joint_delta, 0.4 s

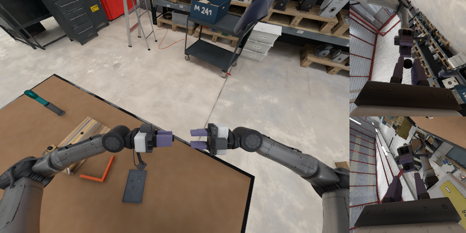R joints 43 55 -56 133 126 -25 -99, 360 -67 327, 0 100 -3, -74 -2 -68, 32. L joints 48 48 -62 133 112 -21 0, 362 20 325, 0 -100 -2, 72 2 -69, 21. Torso joints 339. Base. Head 0 60. Camera 227 0 711, 50 0 -87, 0 -100 0

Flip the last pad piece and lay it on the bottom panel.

R632569369500454481745500 L483573554460560365359494 T498 B500500500 E500500
